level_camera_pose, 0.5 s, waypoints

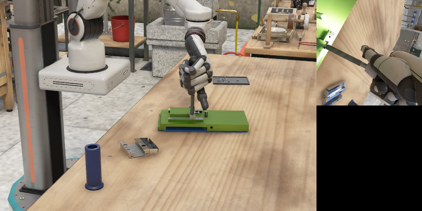R 45 502 1496, -70 49 -52, 69 29 -66, 0, tips 93 136 112, 31 53 97, 8 51 83, -17 51 79, -41 61 92. Base. Camera 1415, 0 34 94, 100 0 0
R511625624430549448569529434000t500500500i500500500m500500500r500500500l500500500 B500500500

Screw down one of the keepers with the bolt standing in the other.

R512626624430550449569529434000t499500501i500501497m500501497r499501498l500501500
